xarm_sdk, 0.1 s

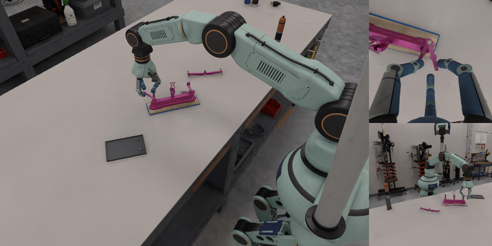R 662 33 87, 0 0 -100, 76 65 0, 32, tips 0 -24 147, 21 12 146, -20 12 146. Base. Camera -14 649 836, 42 -54 -73, -79 -61 -1
arm.set_servo_cartesian([662.2, 33.0, 86.6, 179.8, -0.2, 130.6])
arm.set_gripper_position(189)
arm.move_thumb(0.0, -24.0, 146.5)
arm.move_index(20.7, 11.8, 146.4)
arm.move_middle(-20.4, 11.8, 146.4)
base.move(0.0, 0.0, 0.0)

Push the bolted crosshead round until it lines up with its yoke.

arm.set_servo_cartesian([662.2, 32.6, 86.5, 179.8, -0.2, 130.6])
arm.set_gripper_position(180)
arm.move_thumb(0.0, -24.1, 146.5)
arm.move_index(18.5, 10.6, 145.9)
arm.move_middle(-21.1, 12.3, 146.3)
